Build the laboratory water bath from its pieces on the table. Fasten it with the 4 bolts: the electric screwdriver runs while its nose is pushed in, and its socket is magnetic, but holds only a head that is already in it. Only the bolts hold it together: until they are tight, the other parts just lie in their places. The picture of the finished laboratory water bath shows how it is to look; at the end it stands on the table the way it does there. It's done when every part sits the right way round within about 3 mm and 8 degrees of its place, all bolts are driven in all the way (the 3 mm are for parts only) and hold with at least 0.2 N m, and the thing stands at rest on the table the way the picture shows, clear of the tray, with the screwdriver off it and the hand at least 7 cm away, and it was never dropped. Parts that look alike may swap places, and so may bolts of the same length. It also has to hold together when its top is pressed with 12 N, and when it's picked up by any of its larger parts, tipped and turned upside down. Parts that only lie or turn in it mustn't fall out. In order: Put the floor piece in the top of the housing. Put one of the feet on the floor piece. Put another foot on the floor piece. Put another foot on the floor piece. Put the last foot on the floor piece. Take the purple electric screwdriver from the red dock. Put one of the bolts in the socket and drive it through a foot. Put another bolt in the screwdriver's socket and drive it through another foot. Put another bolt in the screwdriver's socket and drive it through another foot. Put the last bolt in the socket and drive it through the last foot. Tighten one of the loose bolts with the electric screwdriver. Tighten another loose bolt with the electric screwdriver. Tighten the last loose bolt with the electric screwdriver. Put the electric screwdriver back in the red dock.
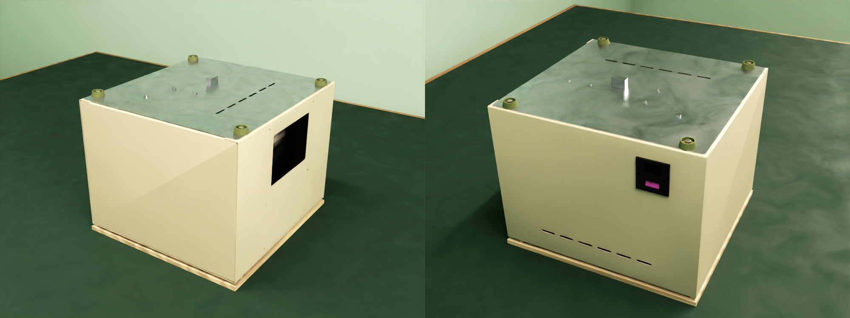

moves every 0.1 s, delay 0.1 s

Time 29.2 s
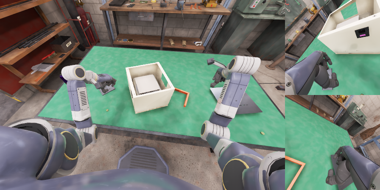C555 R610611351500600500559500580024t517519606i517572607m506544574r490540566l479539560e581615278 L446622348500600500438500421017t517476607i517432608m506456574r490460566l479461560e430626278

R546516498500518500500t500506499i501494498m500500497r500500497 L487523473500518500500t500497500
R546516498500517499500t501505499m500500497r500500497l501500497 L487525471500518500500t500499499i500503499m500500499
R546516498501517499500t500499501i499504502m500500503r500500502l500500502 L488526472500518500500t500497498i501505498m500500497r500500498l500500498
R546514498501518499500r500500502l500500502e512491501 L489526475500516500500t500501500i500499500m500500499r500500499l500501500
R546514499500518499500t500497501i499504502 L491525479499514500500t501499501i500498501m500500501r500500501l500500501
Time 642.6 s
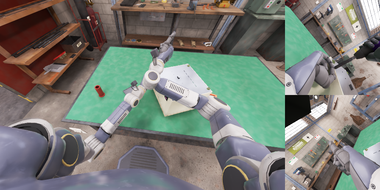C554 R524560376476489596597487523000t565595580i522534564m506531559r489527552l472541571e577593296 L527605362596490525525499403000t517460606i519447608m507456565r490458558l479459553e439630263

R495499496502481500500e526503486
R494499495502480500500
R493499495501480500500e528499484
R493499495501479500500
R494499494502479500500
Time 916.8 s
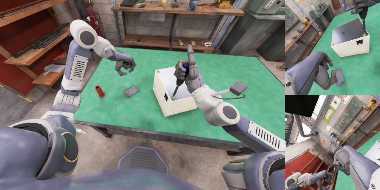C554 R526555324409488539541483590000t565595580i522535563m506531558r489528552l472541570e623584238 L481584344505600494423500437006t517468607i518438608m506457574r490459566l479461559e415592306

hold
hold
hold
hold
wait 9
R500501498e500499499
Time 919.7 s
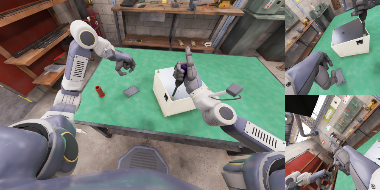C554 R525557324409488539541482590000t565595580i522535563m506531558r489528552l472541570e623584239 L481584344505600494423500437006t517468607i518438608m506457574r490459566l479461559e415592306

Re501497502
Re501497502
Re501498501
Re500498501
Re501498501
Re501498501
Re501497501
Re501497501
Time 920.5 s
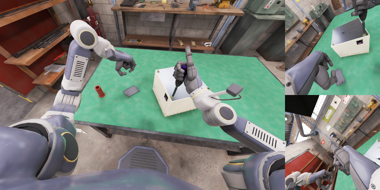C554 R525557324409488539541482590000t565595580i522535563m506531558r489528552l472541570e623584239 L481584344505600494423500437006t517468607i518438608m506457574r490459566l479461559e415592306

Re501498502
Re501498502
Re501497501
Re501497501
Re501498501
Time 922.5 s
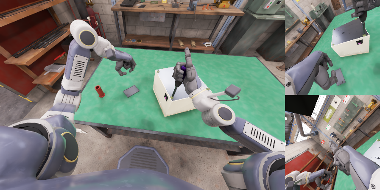C554 R525557324409489539541482590000t565595580i522535563m506531558r489528552l472541570e623584239 L481584344505600494423500437006t517468607i518438608m506457574r490459566l479461559e415592307

hold
hold
hold
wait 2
R499499499
hold
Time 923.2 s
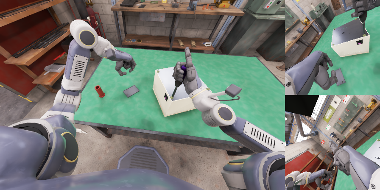C554 R525557324409489539541482590000t565595580i522535563m506531558r489528552l472541570e622584239 L481584344505600494423500437006t517468607i518438608m506457574r490459566l479461559e415592307

R500498499
R500498499
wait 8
R499499498
hold
hold
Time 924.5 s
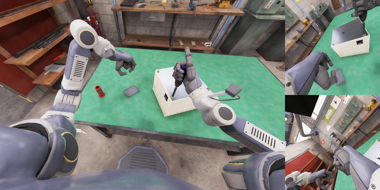C554 R525557324409488539541482590000t565595580i522535563m506531558r489528552l472541570e623584239 L481584344505600494423500437006t517468607i518438608m506457574r490459566l479461559e415592307

hold
R499500499
hold
R499501499
R500501499
hold
R500501499
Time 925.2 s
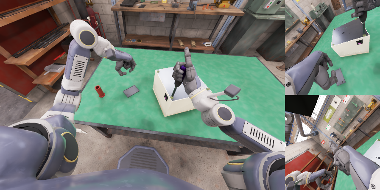C554 R524557324409489539541482590000t565595580i522535563m506531558r489528552l472541570e622585239 L481584344505600494423500437006t517468607i518438608m506457574r490459566l479461559e415592307

R500502499
R500499499
hold
hold
hold
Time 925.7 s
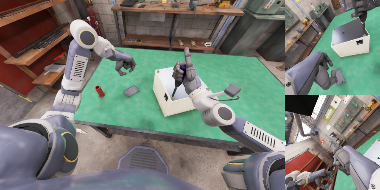C554 R524557324409489539541482590000t565595580i522535563m506531558r489528552l472541570e623584240 L481584344505600494423500437006t517468607i518438608m506457574r490459566l479461559e415592307

hold
hold
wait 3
R500498499
hold
hold
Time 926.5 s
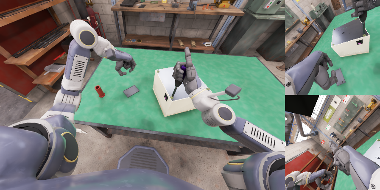C554 R525557324409489539541482590000t565595580i522535563m506531558r489528552l472541570e623584240 L481584344505600494423500437006t517468607i518438608m506457574r490459566l479461559e415592307

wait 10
R500499499
hold
R500500499
hold
R499501499
hold
R499501499
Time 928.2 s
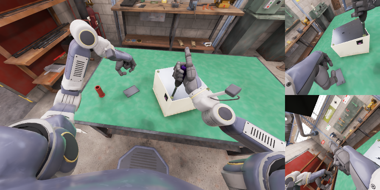C554 R525557324409488539541482590000t565595580i522535563m506531558r489528552l472541570e622585239 L481584344505600494423500437006t517468607i518438608m506457574r490459566l479461559e415592307

R500501498
R500501498
R499501498
R499501498
R500501498
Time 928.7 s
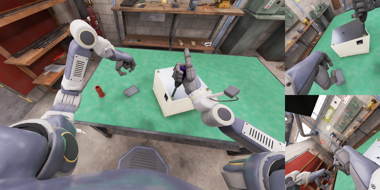C554 R525558324409488539541482590000t565595580i522535563m506531558r489528552l472541570e622586239 L481584344505600494423500437006t517468607i518438608m506457574r490459566l479461559e415592307

R500501499
R500502499
hold
R500499499
hold
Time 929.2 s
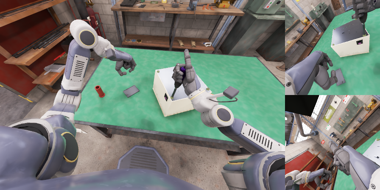C554 R525559324409489539541482590000t565595580i522535563m506531558r489528552l472541570e622586238 L481584344505600494423500437006t517468607i518438608m506457574r490459566l479461559e415592307

hold
hold
hold
hold
hold
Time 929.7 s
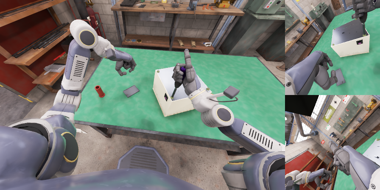C554 R525559324409489539541482590000t565595580i522535563m506531558r489528552l472541570e622586238 L481584344505600494423500437006t517468607i518438608m506457574r490459566l479461559e415592307

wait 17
R500501499
hold
R501500499
hold
R500501501
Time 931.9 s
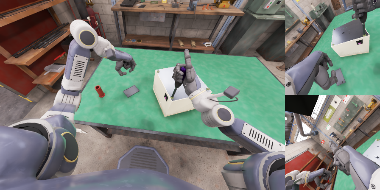C554 R525559324409489539541482590000t565595580i522535563m506531558r489528552l472541570e622586238 L481584344505600494423500437006t517468607i518438608m506457574r490459566l479461559e415592307

R499500501
R498500500
R498500499
R498499498
R498499497
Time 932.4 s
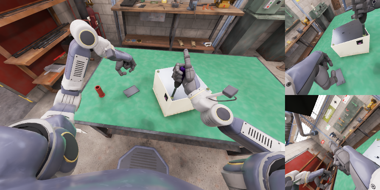C554 R524559325409489540541482590000t565595580i522535563m506531558r489528552l472541570e622586239 L481584344505600494423500437006t517468607i518438608m506457574r490459566l479461559e415592307

R499499497
R500499497
R500500497
R500500497
R501500498
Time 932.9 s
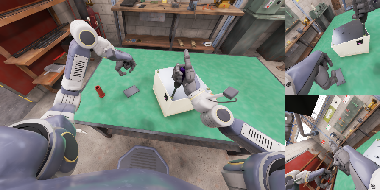C554 R524559324409489539541482589000t565595580i522535563m506531558r489528552l472541570e622586238 L481584343505600494423500437006t517468607i518438608m506457574r490459566l479461559e415592307

R502500499
R502500500
R502500500
R502500501
R501500502500500500500
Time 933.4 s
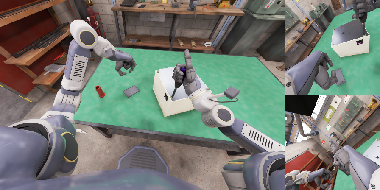C554 R525559324409489539541482590000t565595580i522535563m506531558r489528552l472541570e622587237 L481584344505600494423500437006t517468607i518438608m506457574r490459566l479461559e415592307

R499500501
R499500501
R498500500
R498499500
R497500499
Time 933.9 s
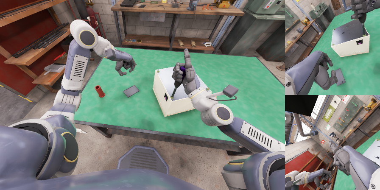C554 R525559325409489539541483590000t565595580i522535563m506531558r489528552l472541570e622586239 L481584344505600494423500437006t517468607i518438608m506457574r490459566l479461559e415592307

R497499498
R497499497
R498499497
R499499497
R499500496
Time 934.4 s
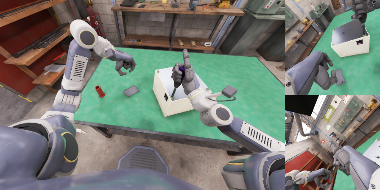C554 R524559325409489539541482590000t565595580i522535563m506531558r489528552l472541570e622585240 L481584344505600494423500437006t517468607i518438608m506457574r490459566l479461559e415592307

R500500496
hold
R501500498
R502500499
R502500499
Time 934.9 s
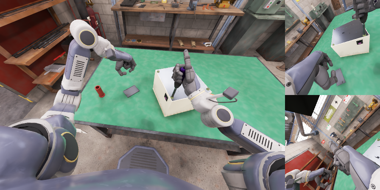C554 R524559324408489539540481590000t565595580i522535563m506531558r489528552l472541570e622587238 L481584344505600494423500437006t517468607i518438608m506457574r490459566l479461559e415592307

R502500499
R502500500
hold
R500501500
hold
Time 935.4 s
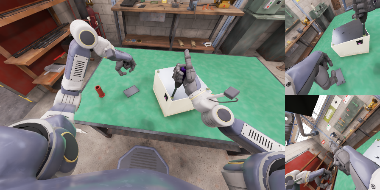C554 R525559324409488539540482590000t565595580i522535563m506531558r489528552l472541570e622587237 L481584344505600494423500437006t517468607i518438608m506457574r490459566l479461559e415592307

R500500500
R500500500
hold
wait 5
R500501500
R499502500
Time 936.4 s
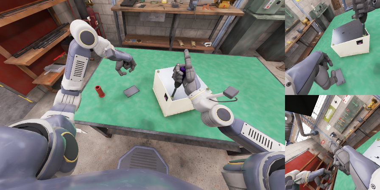C554 R525559324409489539540482590000t565595580i522535563m506531558r489528552l472541570e622587238 L481584344505600494423500437006t517468607i518438608m506457574r490459566l479461559e415592307

R499503499
hold
R500503499
R500503500
hold
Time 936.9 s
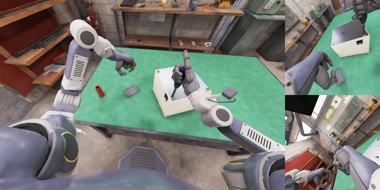C554 R524560324409489539540481590000t565595580i522535563m506531558r489528552l472541570e622587238 L481584344505600494423500437006t517468607i518438608m506457574r490459566l479461559e415592307

hold
hold
hold
hold
R500502499
